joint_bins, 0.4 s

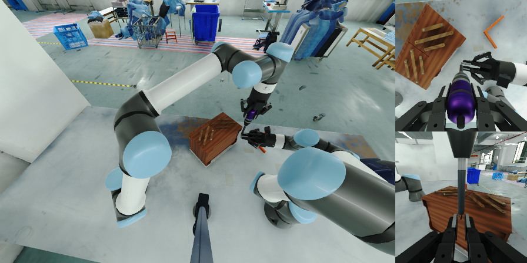R joints -31 -16 139 58 23 23, 388 -199 230, 17 97 -16, 98 -18 0, 12. L joints 50 27 49 75 90 46, 393 -177 397, -1 1 -100, -5 -100 -1, 35. Camera -87 11 856, 60 9 -80, 15 -99 0

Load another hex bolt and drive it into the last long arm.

118 128 125 115 137 116 36 126 126 128 126 128 126 77
